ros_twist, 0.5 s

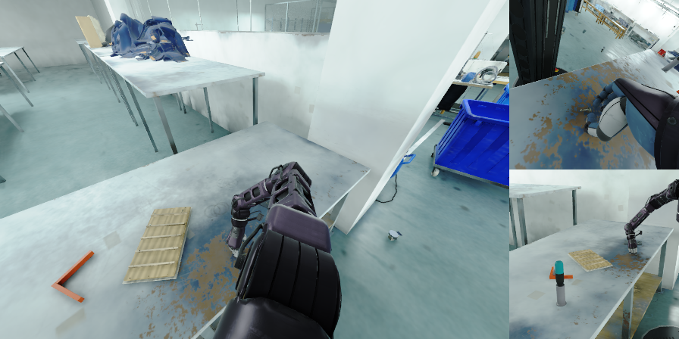R 236 -382 10, -22 3 -97, 13 99 0, 5, tips 14 26 91, 15 53 92, 6 36 62, -8 34 55, -18 33 50. Base. Head -70 39. Camera 78 -84 706, 26 -73 -63, -94 -33 0

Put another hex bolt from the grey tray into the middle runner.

twist: {linear: {x: -0.014, y: 0.008, z: -0.023}, angular: {x: 0.00, y: 0.00, z: 0.04}}
gripper: {position: 0.006}
thumb: {thumb_x: 0.000, thumb_y: 0.000, thumb_z: 0.000}
index: {index_x: 0.000, index_y: 0.000, index_z: 0.000}
middle: {middle_x: 0.000, middle_y: 0.000, middle_z: 0.000}
ring: {ring_x: 0.000, ring_y: 0.000, ring_z: 0.000}
little: {little_x: 0.000, little_y: 0.000, little_z: 0.000}
cmd_vel: {linear: {x: 0.000, y: 0.000}, angular: {z: 0.000}}
head: {pan: 0.00, tilt: 0.00}
